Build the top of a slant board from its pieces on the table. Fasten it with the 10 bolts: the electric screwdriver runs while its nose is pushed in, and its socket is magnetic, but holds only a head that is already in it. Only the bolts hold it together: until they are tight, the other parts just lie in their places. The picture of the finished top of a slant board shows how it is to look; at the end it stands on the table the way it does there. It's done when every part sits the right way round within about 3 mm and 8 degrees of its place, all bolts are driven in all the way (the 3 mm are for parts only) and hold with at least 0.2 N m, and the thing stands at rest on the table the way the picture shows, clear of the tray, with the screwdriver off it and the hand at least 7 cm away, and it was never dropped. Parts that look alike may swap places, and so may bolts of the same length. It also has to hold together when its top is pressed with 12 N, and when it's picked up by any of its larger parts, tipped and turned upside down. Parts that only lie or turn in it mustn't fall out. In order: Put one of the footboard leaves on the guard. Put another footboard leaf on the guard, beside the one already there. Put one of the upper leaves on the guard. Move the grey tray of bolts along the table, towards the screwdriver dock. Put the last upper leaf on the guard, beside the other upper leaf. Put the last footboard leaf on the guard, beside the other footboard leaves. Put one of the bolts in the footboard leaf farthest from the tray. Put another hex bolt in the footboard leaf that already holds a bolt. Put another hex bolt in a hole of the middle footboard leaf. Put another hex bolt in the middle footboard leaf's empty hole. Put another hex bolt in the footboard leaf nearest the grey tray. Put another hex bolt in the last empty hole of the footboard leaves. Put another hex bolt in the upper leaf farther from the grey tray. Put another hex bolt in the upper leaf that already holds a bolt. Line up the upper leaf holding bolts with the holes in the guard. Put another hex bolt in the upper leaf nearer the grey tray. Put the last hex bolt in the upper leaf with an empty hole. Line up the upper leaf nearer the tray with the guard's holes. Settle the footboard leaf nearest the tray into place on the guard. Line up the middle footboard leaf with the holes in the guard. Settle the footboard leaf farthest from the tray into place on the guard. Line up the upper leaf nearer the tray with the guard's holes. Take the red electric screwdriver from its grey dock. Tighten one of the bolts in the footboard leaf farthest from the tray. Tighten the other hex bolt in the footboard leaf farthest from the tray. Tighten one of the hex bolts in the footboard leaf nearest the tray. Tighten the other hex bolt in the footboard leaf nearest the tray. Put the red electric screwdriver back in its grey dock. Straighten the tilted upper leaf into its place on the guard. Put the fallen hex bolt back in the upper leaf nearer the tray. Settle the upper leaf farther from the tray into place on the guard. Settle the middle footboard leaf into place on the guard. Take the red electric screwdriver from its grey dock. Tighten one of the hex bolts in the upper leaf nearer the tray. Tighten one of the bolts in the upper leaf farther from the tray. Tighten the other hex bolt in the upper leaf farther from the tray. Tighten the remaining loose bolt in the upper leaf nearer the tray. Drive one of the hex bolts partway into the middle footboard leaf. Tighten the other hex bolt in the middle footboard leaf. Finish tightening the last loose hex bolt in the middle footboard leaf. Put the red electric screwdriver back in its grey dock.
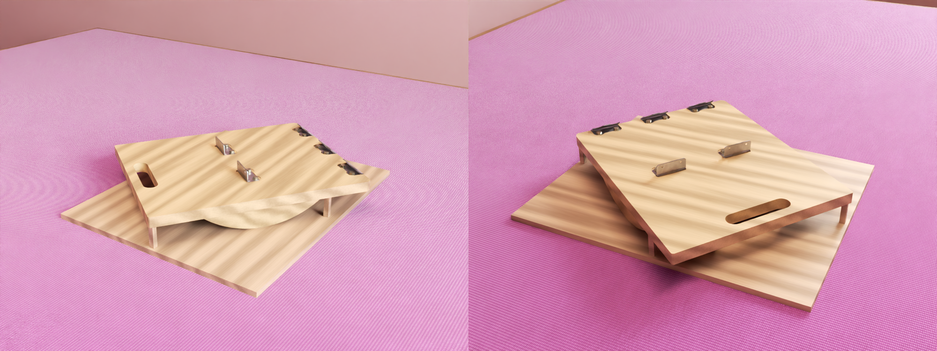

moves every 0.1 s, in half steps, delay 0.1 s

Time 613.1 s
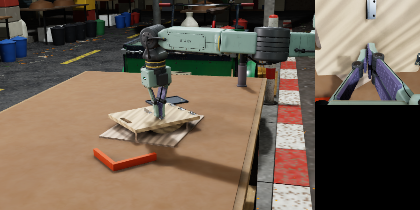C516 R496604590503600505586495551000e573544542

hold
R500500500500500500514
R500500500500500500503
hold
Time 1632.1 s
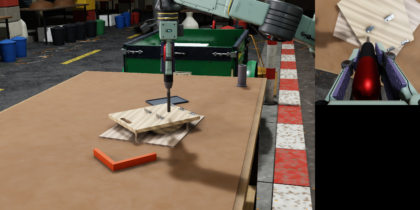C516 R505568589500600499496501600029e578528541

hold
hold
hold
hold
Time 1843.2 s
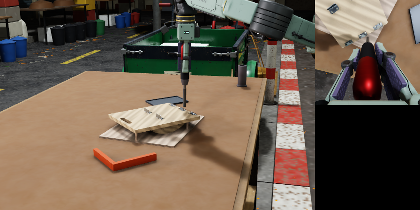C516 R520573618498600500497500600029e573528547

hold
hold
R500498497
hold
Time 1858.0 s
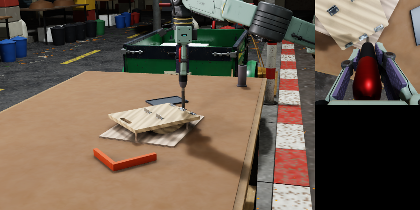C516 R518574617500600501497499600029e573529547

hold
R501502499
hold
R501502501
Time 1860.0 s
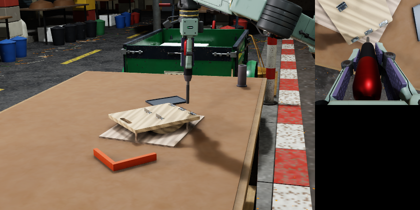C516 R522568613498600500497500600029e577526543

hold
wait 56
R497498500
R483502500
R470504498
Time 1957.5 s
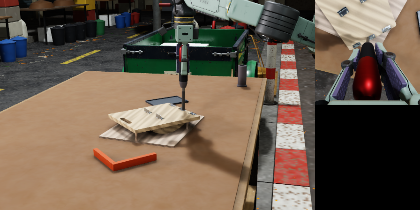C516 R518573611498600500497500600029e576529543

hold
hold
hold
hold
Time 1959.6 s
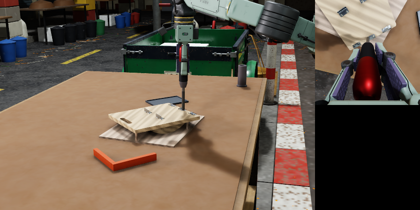C516 R518573611498600500497500600029e576529543

hold
hold
hold
hold
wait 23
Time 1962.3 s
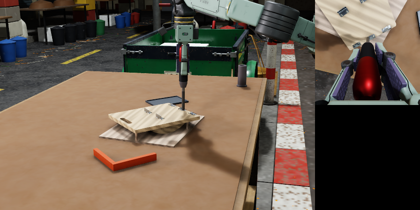C516 R518573611498600500497500600029e576529543

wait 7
R497500500
R497502500
hold
R500504500
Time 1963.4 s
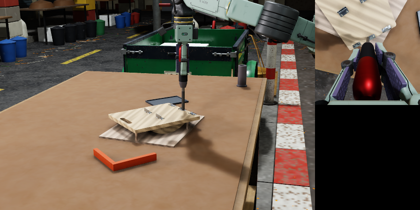C516 R518573611499600500497500600029e576529543

R501506501
R500508500
R500510500
R500510500
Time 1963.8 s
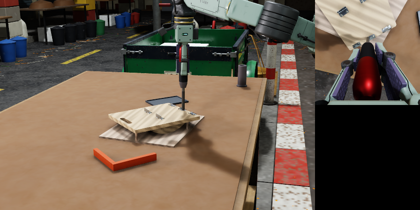C516 R518573611498600500497500600029e576529543

hold
hold
hold
hold
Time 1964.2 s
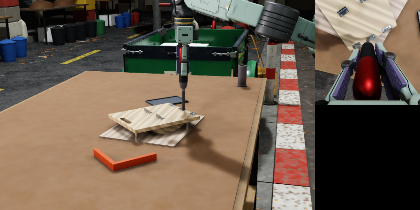C516 R518574611498600500497500600029e576529543

R500506500501500499500
hold
hold
hold
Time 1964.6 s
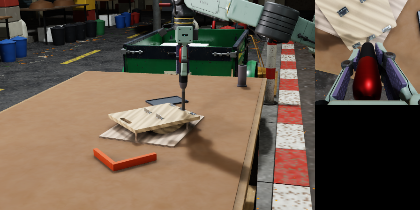C516 R518574611499600500496500600029e576529543

hold
hold
hold
hold
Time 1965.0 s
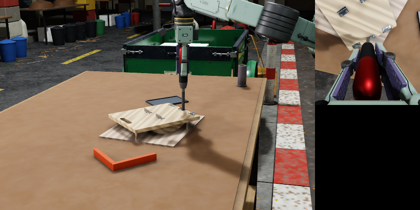C516 R518574611498600500496500600029e576529543

hold
hold
hold
hold
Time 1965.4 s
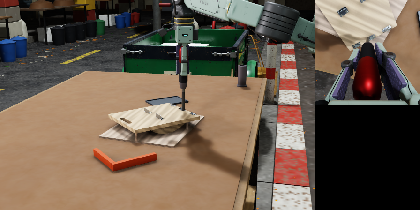C516 R518574611498600500496500600029e576530543

hold
hold
hold
hold
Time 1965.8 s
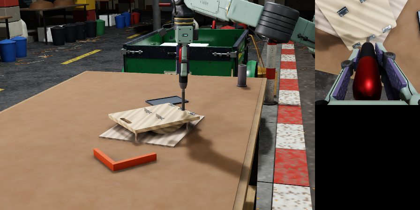C516 R518574611498600500497500600029e576530543

hold
hold
hold
hold
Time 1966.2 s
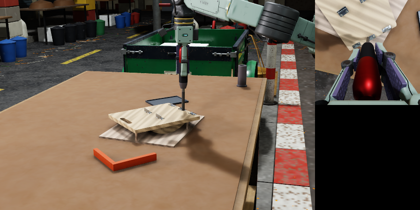C516 R518574611498600500497500600029e576530543

hold
hold
hold
hold
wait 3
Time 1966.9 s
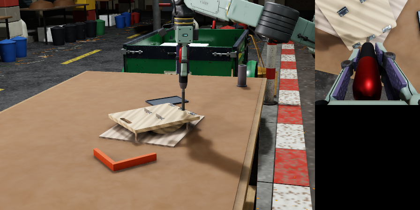C516 R518574611498600500497500600029e576530543

hold
hold
hold
hold
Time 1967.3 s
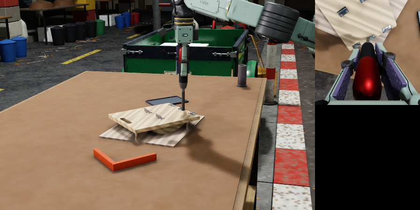C516 R518574611498600500497500600029e576530543

hold
hold
hold
hold
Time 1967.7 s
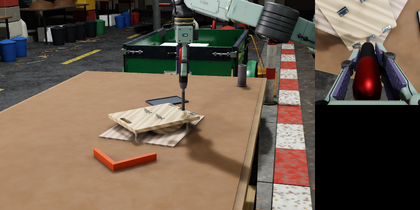C516 R518574611498600500497500600029e576530543

hold
hold
hold
hold
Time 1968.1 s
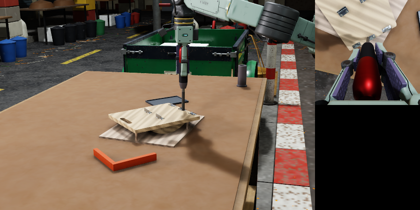C516 R518574611498600500497500600029e576530543

hold
hold
hold
hold
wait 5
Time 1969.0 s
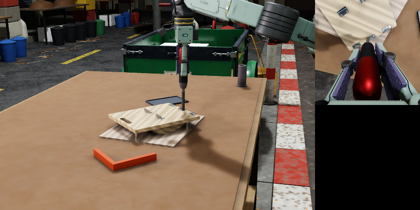C516 R518574611498600500497500600029e576530543

hold
hold
hold
hold
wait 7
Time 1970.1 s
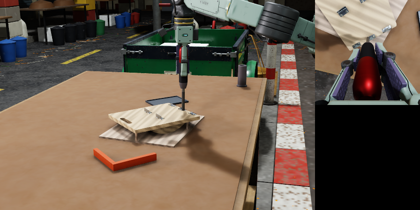C516 R518574611498600500497500600029e576530543

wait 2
R499506499501500499500
R497504494504500496500
R493504490509500492500
R486504483514500486500
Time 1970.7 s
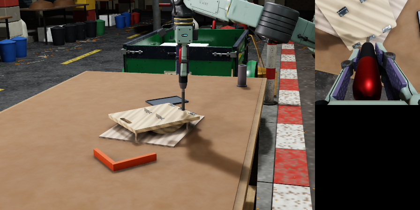C516 R517574610499600501496499600029e576530543

R480506477519500482500e499514496
R476508473520500480500e497508500
R476508476520500480500
R478510477517500480500
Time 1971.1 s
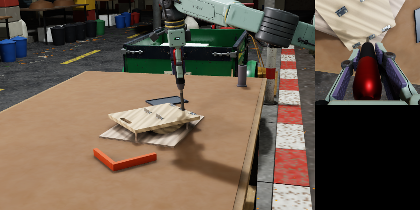C516 R513574606511598514496487599029e576533542

R482510481514500483500e489506508
R486510486513500487500e494496506
R490508490509500492500
hold
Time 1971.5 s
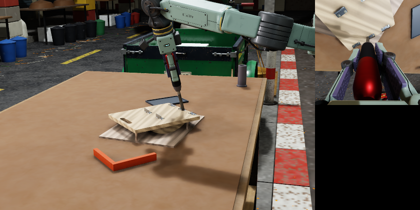C516 R509575602523594525493476597029e573535544

R499502499501500499500
R500498500
R500496500
R501490501
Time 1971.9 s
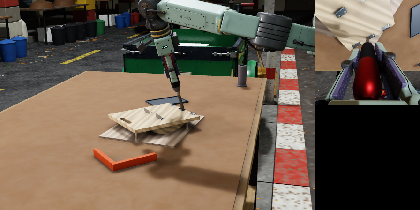C516 R508576601525593527493474596029e573535544

R506482506497500503500
R513470513490500510500
R520468520483500517500
R527466527479500521500
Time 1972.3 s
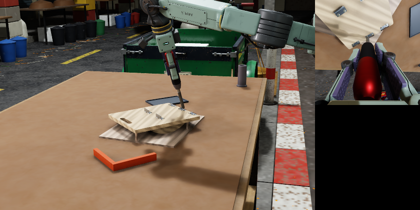C516 R510573602522595524493477597029e574532544

R529474533479500521500
R528488537481502518500e510470504
R526498541484502515500
R526502541486500514500
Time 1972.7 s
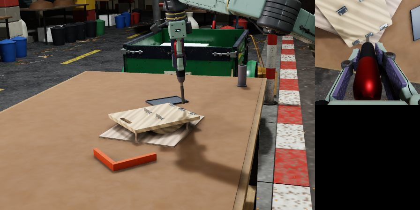C516 R515568609507599509496492600029e577524544

R522500531489500511500
R513498516
hold
hold
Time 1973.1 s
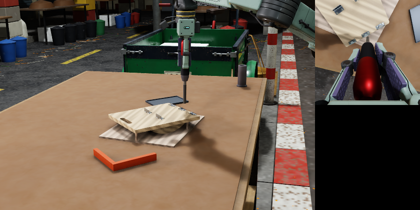C516 R520568616499600500497500600029e577519546

hold
hold
hold
R500498500499500501500
hold
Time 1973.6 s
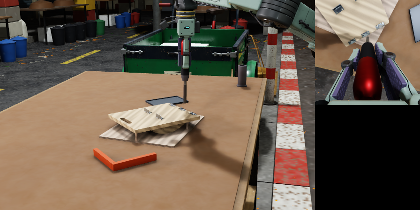C516 R520568615499600501497499600029e577520546

hold
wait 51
R496500499
R484504498
R476508498
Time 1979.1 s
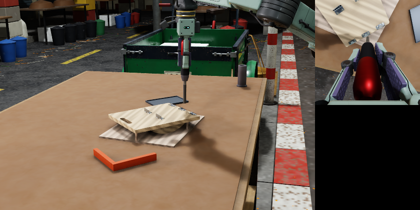C516 R519569615498600500497500600029e577519546

R480512500
R490510501
hold
R500500500
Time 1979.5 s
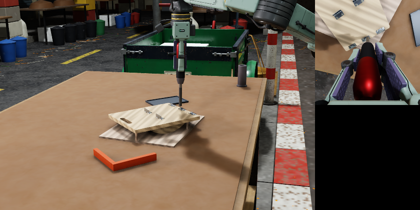C516 R516571615499600500497500600029e575521548

hold
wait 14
R500500500
R501502499
R501502499
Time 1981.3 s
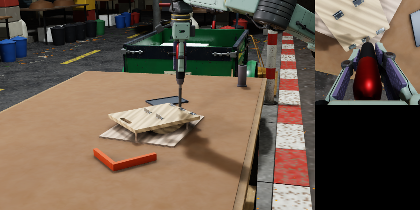C516 R515571615498600500497500600029e575521547

R501502499
R500502500
R500502500
hold
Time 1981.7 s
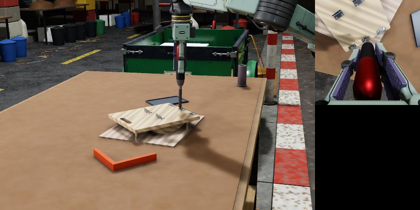C516 R516572615498600500497500600029e575521547

hold
hold
hold
hold
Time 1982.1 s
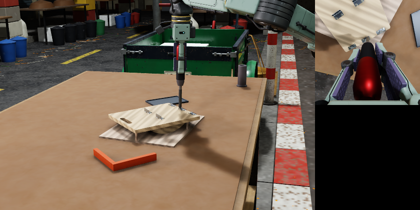C516 R516572615498600500497500600029e575522547

hold
hold
hold
hold
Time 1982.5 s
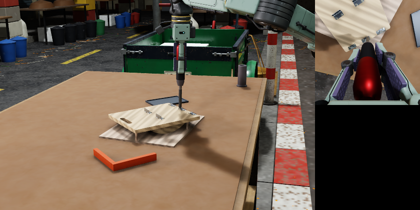C516 R516572615498600500497500600029e575522547

hold
hold
hold
R499500499
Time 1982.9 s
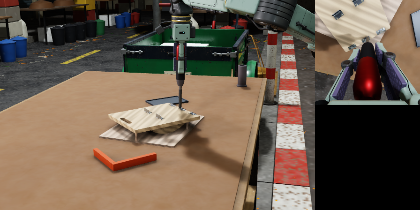C516 R516572615498600500497500600029e575522547

R497500497
R497500497
R497502497
R497502497
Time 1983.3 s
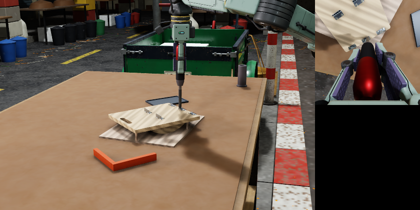C516 R515572615499600501497499600029e575522547

R496502499
hold
R496502499
R496500499
